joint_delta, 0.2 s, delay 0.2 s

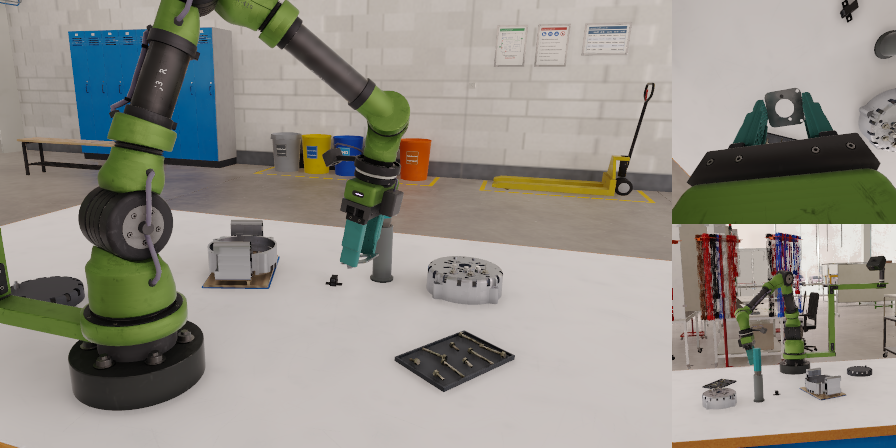R joints 22 16 -30 114 -1 72 17, 246 -232 125, 4 19 -98, 98 -18 0, 49. Camera -504 -452 383, 91 31 -26, 33 -94 1

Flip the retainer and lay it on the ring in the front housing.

R354413474576356372855490
